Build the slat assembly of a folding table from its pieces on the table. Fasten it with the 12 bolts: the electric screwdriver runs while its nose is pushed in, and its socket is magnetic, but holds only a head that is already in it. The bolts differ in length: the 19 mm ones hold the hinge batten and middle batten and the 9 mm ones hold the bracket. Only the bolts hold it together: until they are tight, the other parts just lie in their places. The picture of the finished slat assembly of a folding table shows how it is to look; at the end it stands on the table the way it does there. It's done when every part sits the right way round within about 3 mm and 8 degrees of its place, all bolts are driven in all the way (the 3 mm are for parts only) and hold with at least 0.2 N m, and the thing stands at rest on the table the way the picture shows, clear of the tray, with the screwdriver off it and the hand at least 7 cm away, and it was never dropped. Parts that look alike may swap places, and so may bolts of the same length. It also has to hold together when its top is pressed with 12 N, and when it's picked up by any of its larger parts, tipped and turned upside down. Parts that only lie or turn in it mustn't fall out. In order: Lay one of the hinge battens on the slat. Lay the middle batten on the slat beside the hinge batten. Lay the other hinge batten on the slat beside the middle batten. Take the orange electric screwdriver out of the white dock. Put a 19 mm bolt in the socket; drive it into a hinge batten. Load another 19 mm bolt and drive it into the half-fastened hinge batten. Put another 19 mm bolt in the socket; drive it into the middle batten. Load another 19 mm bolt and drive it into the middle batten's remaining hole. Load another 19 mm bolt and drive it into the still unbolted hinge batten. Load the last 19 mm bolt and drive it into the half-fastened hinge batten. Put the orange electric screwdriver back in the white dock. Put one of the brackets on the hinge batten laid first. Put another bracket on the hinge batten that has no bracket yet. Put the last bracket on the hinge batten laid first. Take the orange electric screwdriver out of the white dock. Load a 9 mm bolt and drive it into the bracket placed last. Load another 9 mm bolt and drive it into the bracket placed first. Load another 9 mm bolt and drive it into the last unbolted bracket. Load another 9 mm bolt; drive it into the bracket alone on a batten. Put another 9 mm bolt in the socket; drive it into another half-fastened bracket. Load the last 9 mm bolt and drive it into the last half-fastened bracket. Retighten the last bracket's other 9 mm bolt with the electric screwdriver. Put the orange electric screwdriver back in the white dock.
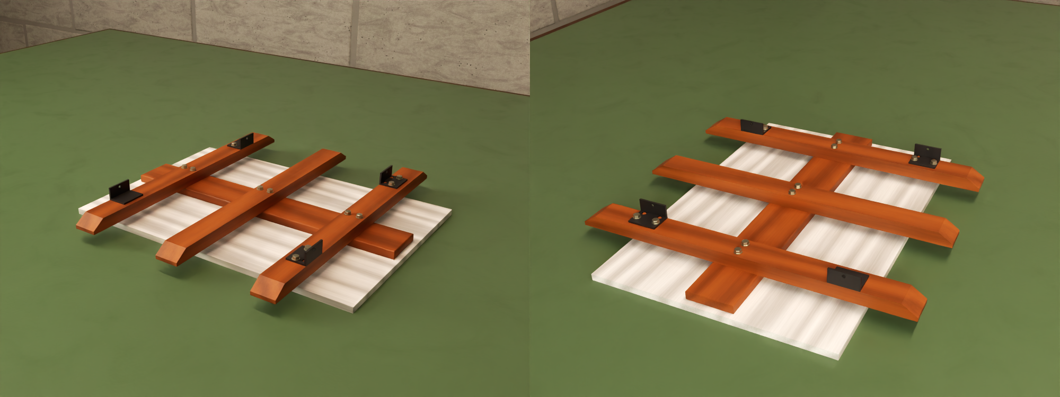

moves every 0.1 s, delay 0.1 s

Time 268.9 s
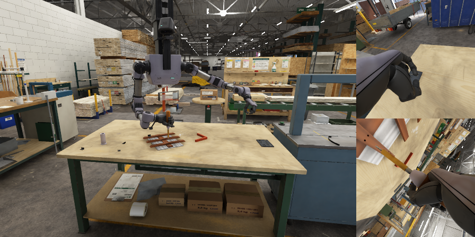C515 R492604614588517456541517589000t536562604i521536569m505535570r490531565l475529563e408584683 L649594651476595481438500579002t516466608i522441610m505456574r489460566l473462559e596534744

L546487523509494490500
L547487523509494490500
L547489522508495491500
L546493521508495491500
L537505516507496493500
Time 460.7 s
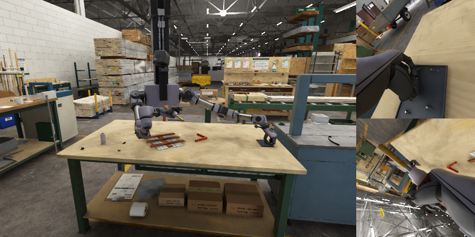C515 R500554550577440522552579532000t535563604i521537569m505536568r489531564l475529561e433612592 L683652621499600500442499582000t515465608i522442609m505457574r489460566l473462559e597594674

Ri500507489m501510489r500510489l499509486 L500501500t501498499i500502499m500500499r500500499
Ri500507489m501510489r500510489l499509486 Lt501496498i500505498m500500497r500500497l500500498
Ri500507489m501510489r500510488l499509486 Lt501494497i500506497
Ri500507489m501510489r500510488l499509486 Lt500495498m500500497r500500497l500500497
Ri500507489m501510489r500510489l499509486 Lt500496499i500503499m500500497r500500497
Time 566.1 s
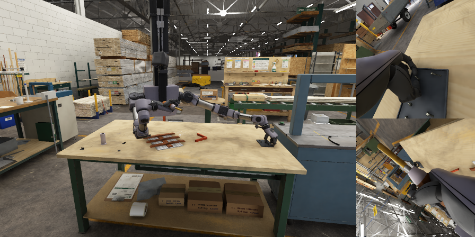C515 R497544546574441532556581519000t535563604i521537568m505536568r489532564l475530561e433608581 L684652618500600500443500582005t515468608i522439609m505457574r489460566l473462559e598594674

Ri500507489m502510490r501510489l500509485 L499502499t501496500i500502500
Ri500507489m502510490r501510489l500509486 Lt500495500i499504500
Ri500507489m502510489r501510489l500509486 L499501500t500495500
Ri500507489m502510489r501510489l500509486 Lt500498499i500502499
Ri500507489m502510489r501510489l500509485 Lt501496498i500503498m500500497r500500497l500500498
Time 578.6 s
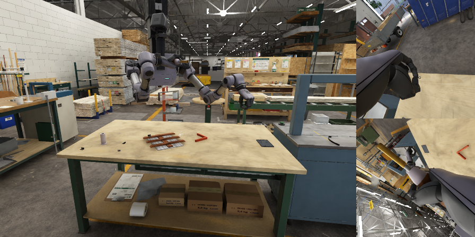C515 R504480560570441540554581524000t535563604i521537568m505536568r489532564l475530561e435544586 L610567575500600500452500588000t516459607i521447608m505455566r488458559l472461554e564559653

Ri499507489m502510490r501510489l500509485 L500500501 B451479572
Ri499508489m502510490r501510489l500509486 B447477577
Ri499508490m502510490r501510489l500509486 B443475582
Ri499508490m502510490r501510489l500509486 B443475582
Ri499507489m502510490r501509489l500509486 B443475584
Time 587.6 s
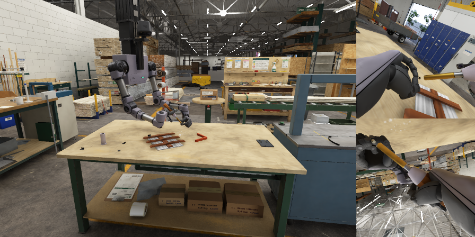C515 R495582669572452550474548584000t535563604i521537568m505536568r489532564l475530561e397581661 L509620658445539426424512564000t516459608i521448609m505455566r488458559l472461554e450581748

Ri499508489m502510490r501510489l500509486
Ri499508489m502510490r501510489l500509486
Ri499507490m502510490r501510489l500509486
Ri499507490m502510489r501510489l500509486
Ri499507489m502510489r501510489l500509486
Ri499507489m502510489r501510489l500509486
Ri499508489m502510490r501510489l500509486
Ri499508490m502510490r501510489l500509486
Ri499508490m502510490r501510489l500509486
Ri499507490m502510490r501510489l500509486
Ri499507489m502510489r501510489l500509486
Ri499507489m502510489r501510489l500509486
Ri499507489m502510489r501510489l500509486
Ri499507489m502510490r501510489l500509486
Ri499508489m502510490r501510489l500509486
Ri499508489m502510490r501510489l500509486
Ri499507490m502510490r501510489l500509486
Ri499507490m502510490r501510489l500509486
Ri499507489m502510489r501510489l500509486
Ri499507489m502510489r501510489l500509486
Ri499508489m502510489r501510489l500509486
Ri499508490m502510490r501510489l500509486
Ri499508490m502510490r501510489l500509486
Ri499507490m502510490r501510489l500509486
Ri499507489m502510490r501510489l500509486
Ri499507489m502510489r501510489l500509486
Ri499507489m502510489r501510489l500509486
Ri499507489m502510489r501510489l500509486
Ri499508489m502510490r501510489l500509486
Ri499508490m502510490r501510489l500509486
Ri499508490m502510490r501510489l500509486
Ri499507489m502510490r501510489l500509486
Ri499507489m502510489r501510489l500509486
Ri499507489m502510489r501510489l500509486
Ri499507489m502510490r501510489l500509486
Ri499507489m502510490r501510489l500509486
Ri499508489m502510490r501510489l500509486
Ri499508490m502510490r501510489l500509486
Ri499508490m502510490r501510489l500509486
Ri499507489m502510489r501510489l500509486
Ri499507489m502510489r501510489l500509486
Ri499507489m502510489r501510489l500509486
Ri499507489m502510490r501510489l500509486
Ri499508489m502510490r501510489l500509486 L500500499499503499500
Ri499508490m502510490r501510489l500509486 L499499498497510496500
Ri499508490m502510490r501510489l500509486 L499497497494517493500
Ri499507489m502510489r501510489l500509486 L499496497493519492500
Ri499507489m502510489r501510489l500509486 L499496498493517493500
Ri499507489m502510489r501510489l500509486 L499498499496510496500
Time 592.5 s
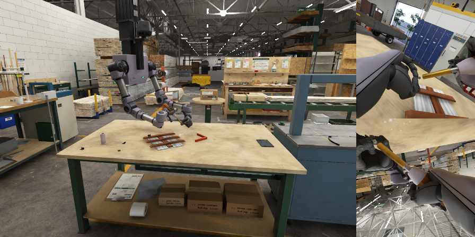C515 R495582669572452550474548584000t535563603i521537568m505536568r489532564l475530561e397581661 L508619657434539435439523576000t516459608i521448609m505455566r488458559l472461554e461577745

Ri499507489m502510490r501510489l500509486
Ri499508489m502510490r501510489l500509486 L500500501
Ri499508490m502510490r501510489l500509486
Ri499508490m502510490r501510489l500509486
Ri499507489m502510490r501510489l500509486
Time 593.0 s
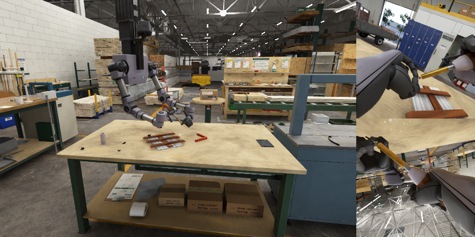C515 R495582669572452550474548584000t535563603i521537568m505536568r489532564l475530561e397581661 L507619658430539440446527580000t516459608i521448609m505455566r488458559l472461554e466574743

Ri499507489m502510489r501510489l500509486
Ri499507489m502510489r501510489l500509486
Ri499507489m502510489r501510489l500509486
Ri499507489m502510490r501510489l500509486
Ri499508489m502510490r501510489l500509486
Ri499508490m502510490r501510489l500509486
Ri499508490m502510490r501510489l500509486 L499499500
Ri499507490m502510490r501510489l500509486 L497496499
Ri499507489m502510489r501510489l500509486 L497496499
Ri499507489m502510489r501510489l500509486
Ri499507489m502510489r501510489l500509486 L500498499t501498500
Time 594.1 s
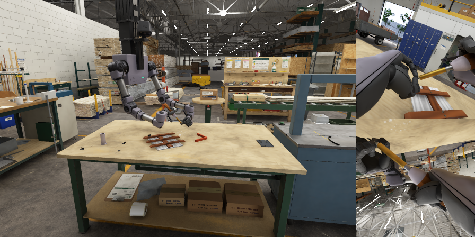C515 R495582669572452550474548584000t535563603i521537568m505536568r489532564l475530561e397581661 L506618657430539440446527580000t516459607i521448609m505455566r488458559l472461554e464575743

Ri499507489m502510490r501510489l500509486 L500498499
Ri499508490m502510490r501510489l500509486 L499498499502499502500
Ri499508490m502510490r501510489l500509486 L499500500506495507500
Ri499508490m502510490r501510489l500509486 L498501501510492510500
Ri499507489m502510490r501510489l500509486 L498501502511491512500
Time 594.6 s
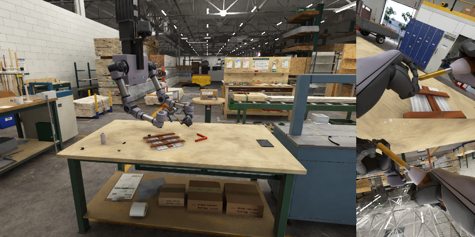C515 R495582668572452550474548584000t535563603i521537568m505536568r489532564l475530561e397581661 L506617657430539440443522579000t515458608i521448609m505455566r488458559l472461554e462576744

Ri499507489m502510490r501510489l500509486 L499500501509493509500
Ri499507489m502510490r501510489l500509486 L500500500505496505500
Ri499508490m502510490r501510489l500509486
Ri499508490m502510490r501510489l500509486 L501502500
Ri499508490m502510490r501510489l500509486
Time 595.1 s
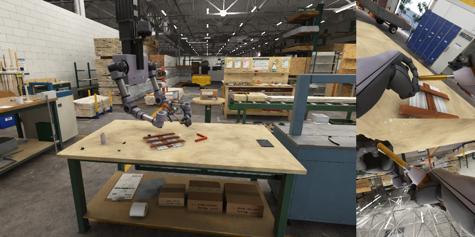C515 R495582668572452550474548584000t535563604i521537568m505536568r489532564l475530561e397581661 L506617658432537437434505575000t516458608i521448609m505455566r488458559l472461554e456579745

Ri499507490m502510489r501510489l500509486 L501502500
Ri499507489m502510489r501510489l500509486
Ri499507489m502510490r501510489l500509486
Ri499508489m502510490r501510489l500509486
Ri499508490m502510490r501510489l500509486
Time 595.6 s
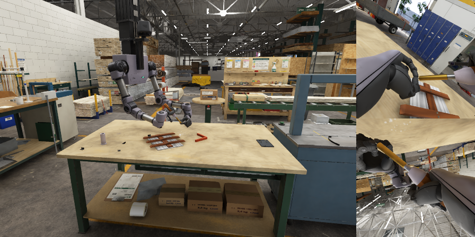C515 R495582668572452550474548584000t535563604i521537568m505536568r489532564l475530561e397581661 L506618658432537437434505575000t516459608i521448609m505455566r488458559l472461554e456579745

Ri499508490m502510490r501510489l500509486
Ri499508490m502510490r501510489l500509486
Ri499507490m502510490r501510489l500509486
Ri499507490m502510490r501510489l500509486
Ri499507490m502510490r501510489l500509486
Ri499508489m502510490r501510489l500509486
Ri499508489m502510490r501510489l500509486
Ri499508490m502510490r501510489l500509486
Ri499507490m502510490r501510489l500509486
Ri499507490m502510489r501510489l500509486
Ri499507489m502510489r501510489l500509486
Ri499508489m502510490r501510489l500509486
Ri499508490m502510490r501510489l500509486
Ri499508490m502510490r501510489l500509486
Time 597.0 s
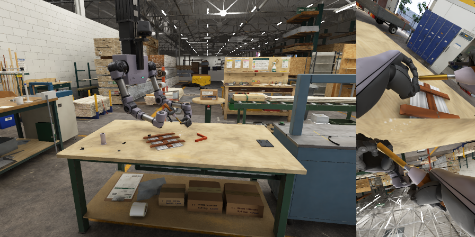C515 R495582668572452550474548584000t535563604i521537568m505536568r489532564l475530561e397581661 L506618658432537437434505575000t516459608i521448609m505455566r488458559l472461554e456579745

Ri499508490m502510490r501510489l500509486
Ri499507490m502510490r501510489l500509486
Ri499507490m502510490r501510489l500509486
Ri499507489m502510490r501510489l500509486
Ri499508489m502510490r501510489l500509486
Ri499508490m502510490r501510489l500509486
Ri499508490m502510490r501510489l500509486
Ri499508490m502510490r501510489l500509486
Ri499507490m502510489r501510489l500509486
Ri499507489m502510489r501510489l500509486
Ri499507489m502510490r501510489l500509486
Ri499508489m502510490r501510489l500509486
Ri499508490m502510490r501510489l500509486
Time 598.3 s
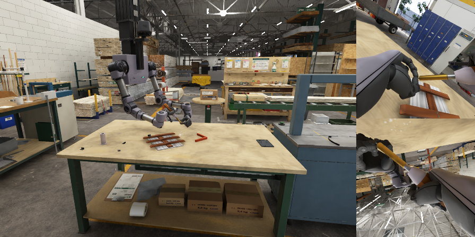C515 R495582668572452550474548584000t535563604i521537568m505536568r489532564l475530561e397581661 L506618658432537437434505575000t516459608i521448609m505455566r488458559l472461554e456579745

Ri499508490m502510490r501510489l500509486
Ri499508490m502510490r501510489l500509486
Ri499507490m502510490r501510489l500509486
Ri499507490m502510490r501510489l500509486
Ri499507490m502510490r501510489l500509486
Ri499508490m502510490r501510489l500509486
Ri499508489m502510490r501510489l500509486
Ri499507489m502510490r501510489l500509486
Ri499507490m502510490r501510489l500509486 Lt500499500i500502499
Ri499508490m502510490r501510489l500509486 Lt499500500i500501500
Ri499508490m502510490r501510489l500509486 Lt500501500i500499500
Ri499508490m502510489r501510489l500509486
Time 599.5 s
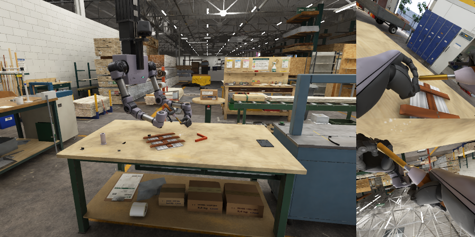C515 R495582668572452550474548584000t535563604i521537568m505536568r489532564l475530561e397581661 L506618658432537437434505575000t516459608i521448609m505455566r488458559l472461554e456579745

Ri499507489m502510489r501510489l500509486 Lt500502500i500498500
Ri499507489m502510489r501510489l500509486 Lt500502500i500498500
Ri499507489m502510490r501510489l500509486 Lt500505500i500496500
Ri499508490m502510490r501510489l500509486
Ri499508490m502510490r501510489l500509486 Li500497500m500500502r500500501l500500501
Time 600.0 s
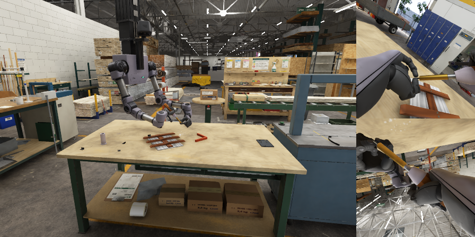C515 R495582669572452550474548584000t535563604i521537568m505536568r489532564l475530561e397581661 L506618658432537437434505575000t516462608i522445609m505455566r488458559l472461554e456579745

Ri499508490m502510490r501510489l500509486 Lm500501504r500501504l500501503
R497494500i499507489m502510490r501510489l500509486 L506500505t500501500m500501505r500501505l500501504
R490486502i499507489m502510489r501510489l500509486 L515499515501499499500m500501505r500501505l500501504
R482487503501502506500i499507489m502510489r501510489l500509486 L523496528504497498500i500499501
R475497503503506514500i499507489m502510489r501510489l500509486 L527494541508495497500m500500502
